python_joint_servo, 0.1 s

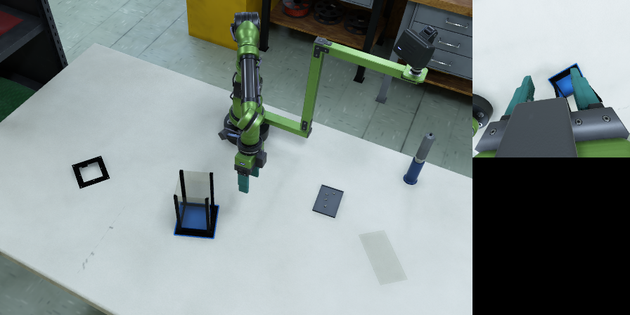R joints -12 10 16 102 -23 73 -83, 360 182 215, 10 7 -99, 99 3 10, 62. Camera 1149 536 1326, -58 -29 -76, -46 89 1
arm.servo_j([-0.204, 0.171, 0.287, 1.775, -0.393, 1.275, -1.456])
arm.gripper.move(0.062)

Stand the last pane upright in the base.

arm.servo_j([-0.298, 0.212, 0.317, 1.757, -0.397, 1.203, -1.193])
arm.gripper.move(0.094)
